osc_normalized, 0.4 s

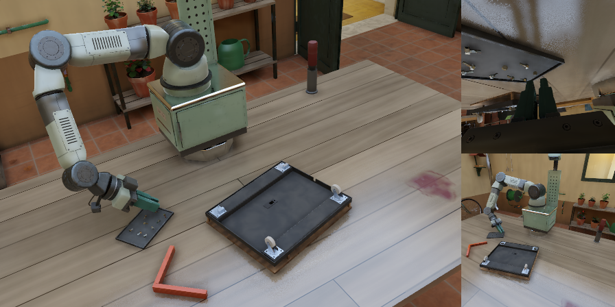R 230 -274 36, 15 71 -69, -98 21 0, 10. Camera 1191 -469 869, -73 35 -58, 48 87 -9

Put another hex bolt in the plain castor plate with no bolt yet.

[0.005, 0.005, -0.083, 0.065, -0.021, 0.000, 0.79]
